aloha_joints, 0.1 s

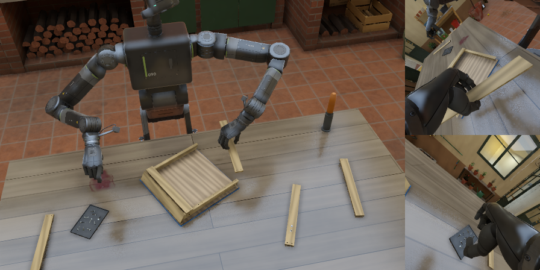R joints 20 53 -21 120 27 -66 40, 490 -303 172, 26 -1 -97, 97 -1 26, 30, tips 15 16 107, 16 79 107, 6 44 74, -10 41 66, -21 39 60. L joints 75 72 -90 109 113 -57 -64, 357 258 135, -2 1 -100, -1 100 2, 30, tips 15 -23 124, 21 -68 126, 4 -68 126, -13 -69 122, -28 -64 109. Torso joints 320. Base. Camera 1644 -32 1415, -73 10 -68, 17 98 -4
[1.305, 1.252, -1.578, 1.908, 1.974, -0.998, -1.114, 0.32, 0.015, -0.023, 0.124, 0.021, -0.068, 0.126, 0.004, -0.068, 0.126, -0.013, -0.069, 0.122, -0.028, -0.064, 0.109, 0.342, 0.928, -0.370, 2.089, 0.472, -1.156, 0.698, 0.32, 0.015, 0.016, 0.107, 0.016, 0.079, 0.107, 0.006, 0.044, 0.074, -0.010, 0.041, 0.066, -0.021, 0.039, 0.060, 0.320, 0.000, 0.000, 0.000]

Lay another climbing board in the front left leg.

[1.298, 1.155, -1.596, 1.953, 1.810, -0.851, -0.802, 0.16, 0.015, -0.038, 0.121, 0.020, -0.059, 0.124, 0.004, -0.063, 0.124, -0.012, -0.067, 0.122, -0.028, -0.064, 0.109, 0.341, 0.928, -0.370, 2.088, 0.471, -1.154, 0.698, 0.31, 0.015, 0.016, 0.107, 0.016, 0.079, 0.107, 0.006, 0.044, 0.074, -0.010, 0.041, 0.066, -0.021, 0.040, 0.060, 0.320, 0.000, 0.000, 0.000]
